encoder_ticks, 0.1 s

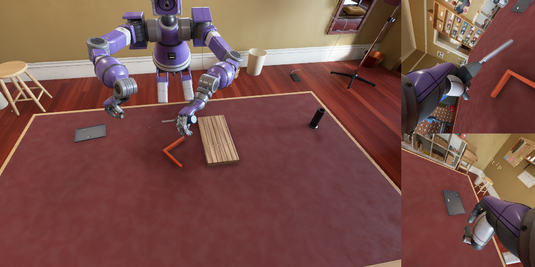R joints 129 30 -105 67 86 -115 157, 571 -282 121, 0 0 -100, -55 -83 0, 2, tips 18 35 107, 18 60 108, 6 43 74, -10 40 66. L joints 108 27 -69 70 72 -40 -32, 740 49 160, 53 -1 -85, -41 88 -26, 0, tips 19 -68 115, 22 -74 125, 5 -43 121, -13 -61 121. Torso joints 329. Base. Camera 1339 15 789, -68 10 -73, 13 99 2
3521,2394,849,2812,3026,735,3831,2,18,35,107,18,60,108,6,43,74,-10,40,66,3280,2355,1268,2843,2869,1593,1685,0,19,-68,115,22,-74,125,5,-43,121,-13,-61,121,329,0,0,2048

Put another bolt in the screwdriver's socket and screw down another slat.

3521,2394,849,2813,3026,735,3831,2,18,35,107,18,60,108,6,43,74,-10,40,66,3281,2356,1269,2843,2872,1591,1685,0,21,-91,97,21,-63,124,5,-37,119,-13,-61,121,329,0,24,2036
